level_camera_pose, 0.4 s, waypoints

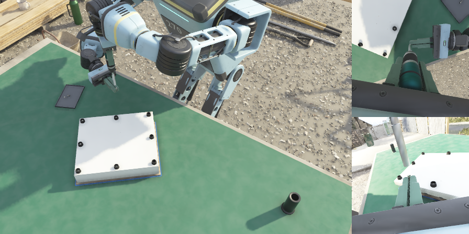R -256 914 943, 65 16 -75, -76 0 -65, 2. L -250 748 933, -1 100 1, -36 -1 93, 31. Base. Camera 1819, 0 76 65, 100 0 0
R436729486565516425424500435002 L438687483499600501464499593031 B500500500

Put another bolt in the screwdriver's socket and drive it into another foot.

R436729486565516425424500435000 L438689483499600501464499593000
